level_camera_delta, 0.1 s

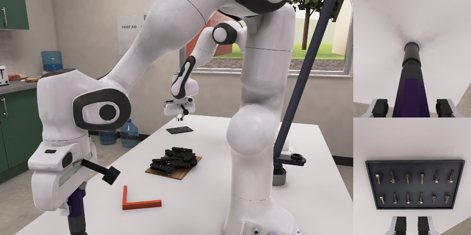R 15 470 1676, 0 100 0, -92 0 -39, 13. L -231 337 542, 0 100 0, -15 0 -99, 55. Camera 545, 0 26 96, 100 1 0

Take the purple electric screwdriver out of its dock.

L499500500500500500500
